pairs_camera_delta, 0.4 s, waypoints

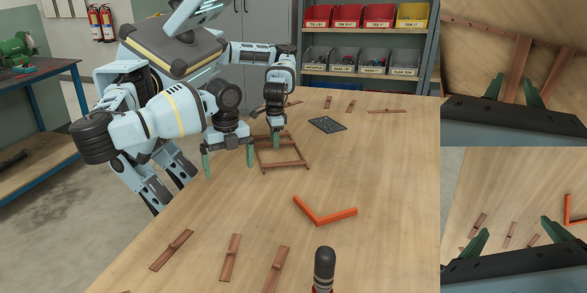R 23 57 957, 7 88 47, 94 -21 25, 110. L 213 -18 1395, 7 88 47, -8 -46 88, 44. Base. Camera 674, -7 -88 -47

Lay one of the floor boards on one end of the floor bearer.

R: position x=+0 y=+0 z=+0 | L: position x=+6 y=-65 z=+1 rotation rx=-0.7 ry=-7.4 rz=-4.0 grip=-6 | base forward=+0 left=+0 turn_left=+0.0
